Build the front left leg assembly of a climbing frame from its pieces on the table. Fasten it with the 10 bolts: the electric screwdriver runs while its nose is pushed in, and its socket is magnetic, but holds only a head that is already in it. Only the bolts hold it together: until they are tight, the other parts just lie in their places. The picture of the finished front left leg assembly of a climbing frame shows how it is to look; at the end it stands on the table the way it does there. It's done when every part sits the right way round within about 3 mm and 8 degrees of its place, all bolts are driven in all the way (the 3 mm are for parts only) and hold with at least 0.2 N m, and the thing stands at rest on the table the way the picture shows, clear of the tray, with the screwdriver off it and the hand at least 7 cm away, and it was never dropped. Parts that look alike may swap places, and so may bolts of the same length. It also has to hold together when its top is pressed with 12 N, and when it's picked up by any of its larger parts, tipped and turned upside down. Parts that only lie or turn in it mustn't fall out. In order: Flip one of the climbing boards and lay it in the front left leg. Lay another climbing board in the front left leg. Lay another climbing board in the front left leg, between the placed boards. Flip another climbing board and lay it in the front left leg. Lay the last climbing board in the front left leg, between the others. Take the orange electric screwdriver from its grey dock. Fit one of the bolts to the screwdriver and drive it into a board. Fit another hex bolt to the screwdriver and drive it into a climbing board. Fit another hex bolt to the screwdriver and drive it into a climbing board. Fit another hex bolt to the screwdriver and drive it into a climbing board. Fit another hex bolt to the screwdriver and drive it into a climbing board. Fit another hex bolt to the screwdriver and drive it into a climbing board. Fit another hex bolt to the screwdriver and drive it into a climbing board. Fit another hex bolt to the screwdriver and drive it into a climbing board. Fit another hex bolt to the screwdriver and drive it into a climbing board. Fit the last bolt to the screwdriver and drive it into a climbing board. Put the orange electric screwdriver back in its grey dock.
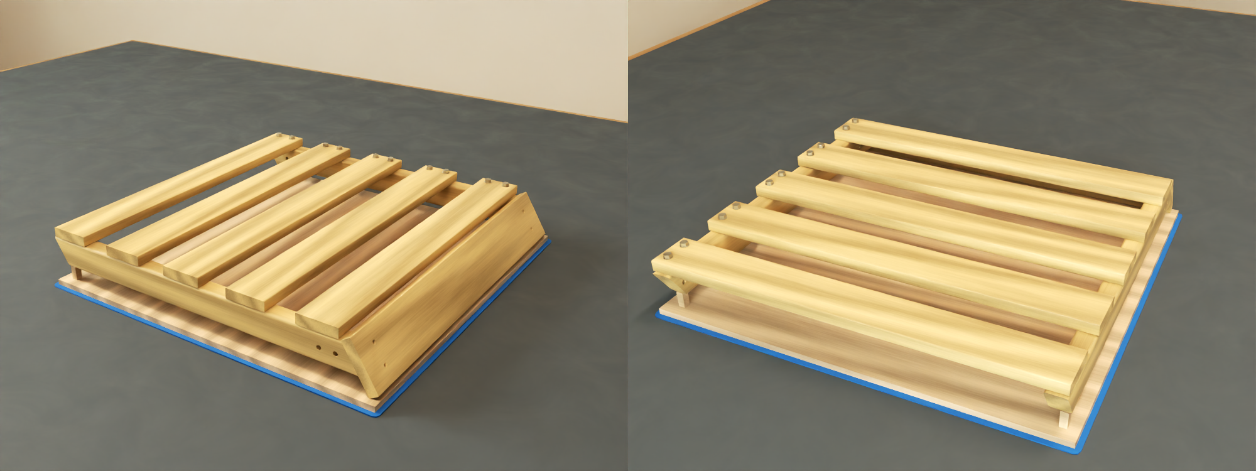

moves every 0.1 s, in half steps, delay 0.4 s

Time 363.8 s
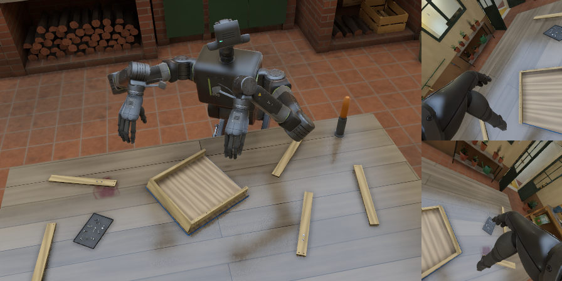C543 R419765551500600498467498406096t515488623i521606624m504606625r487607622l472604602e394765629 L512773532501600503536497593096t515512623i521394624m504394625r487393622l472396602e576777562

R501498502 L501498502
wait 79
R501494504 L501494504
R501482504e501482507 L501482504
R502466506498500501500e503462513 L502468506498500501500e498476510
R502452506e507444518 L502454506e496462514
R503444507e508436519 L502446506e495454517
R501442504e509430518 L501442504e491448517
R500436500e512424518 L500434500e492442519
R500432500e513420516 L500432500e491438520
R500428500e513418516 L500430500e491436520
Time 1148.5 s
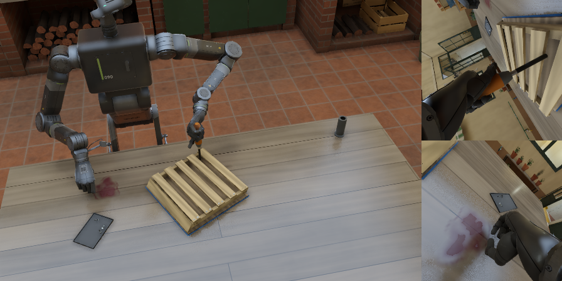C543 R359847548501600497528497404002t518534607i518560608m507544574r490540566l479539560e298817628 L483804570554532422584486553000t566404578i522470571m506472561r489473554l472461569e513773690

L503498500
L503498500
L500494500
L497486500
L497472500
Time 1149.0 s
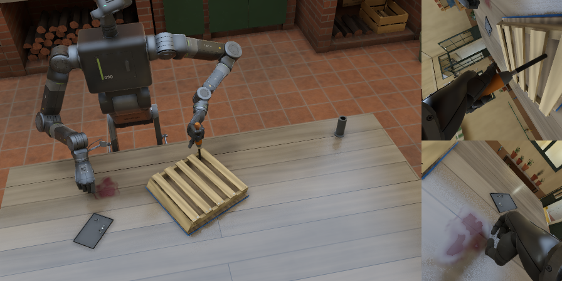C543 R359847548501600497528497404002t518534607i518560608m507544574r490540566l479539560e298817628 L483804571554532422584486553000t566404578i522470571m506472561r489473554l472461569e513773690

L499460498
L497456497
L497456497
L497466497
hold
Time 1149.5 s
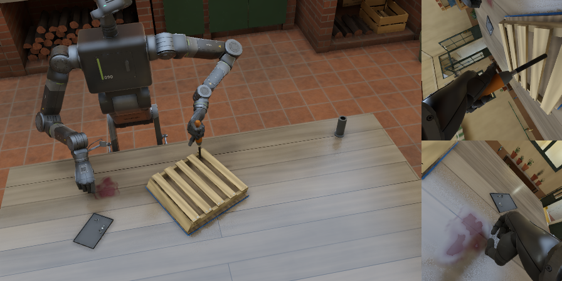C543 R359847548501600497528497404002t518534607i518560608m507544574r490540566l479539560e298817628 L483801571554532422584487553000t566404578i522470571m506472561r489473554l472461569e513771691

hold
L499498498
hold
hold
hold
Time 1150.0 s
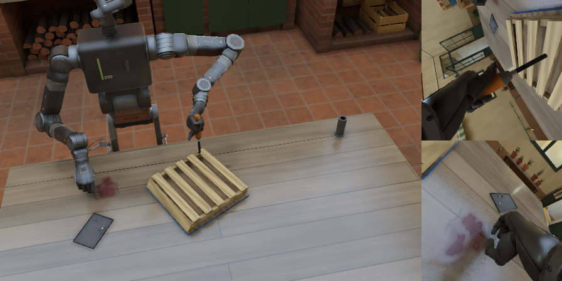C543 R358847548501600497528497404002t518534607i518560608m507544574r490540566l479539560e298817628 L483793571554532422584487553000t566404578i522470571m506472561r489473554l472461569e516764689

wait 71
B501500500
B508500500
B522500500
B538500500
B550500501
B557500501
B559500500
B555500500
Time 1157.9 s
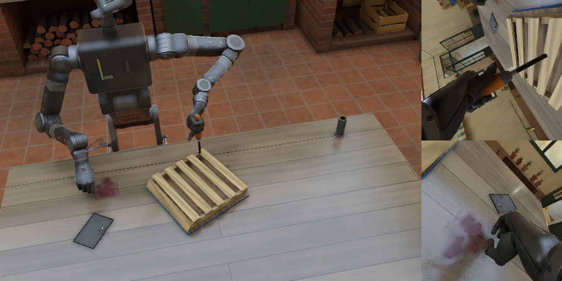C543 R359846546501600497528497404002t518534607i518560608m507544574r490540566l479539560e299817624 L484793569554531422584487553000t566404578i522470571m506472561r489473554l472461569e517764685

B547500500
B533500501
B516500500
hold
hold
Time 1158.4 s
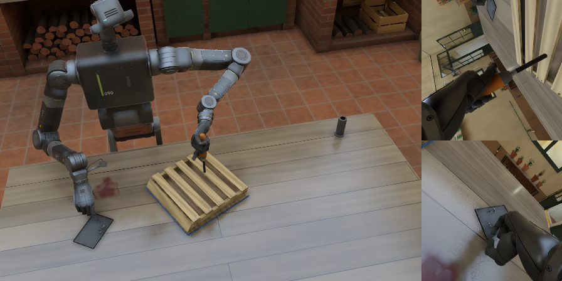C543 R365847516501600498529498404002t518534607i518560608m507544574r490540566l479539560e304817597 L489793539554532422584487553000t566404578i522470571m506472561r489473554l472461569e522764658

hold
hold
hold
hold
hold
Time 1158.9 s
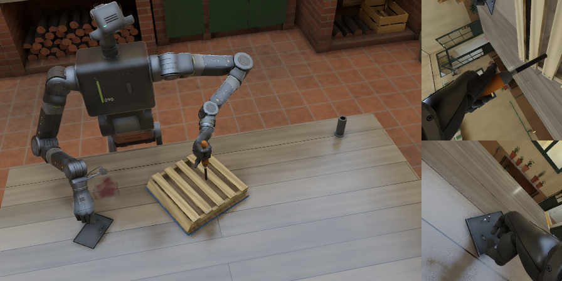C543 R366846509501600497529497404002t518534607i518560608m507544574r490540566l479539560e305817588 L490793532554532422584487553000t566404578i522470571m506472561r489473554l472461569e523764650

hold
hold
hold
hold
hold
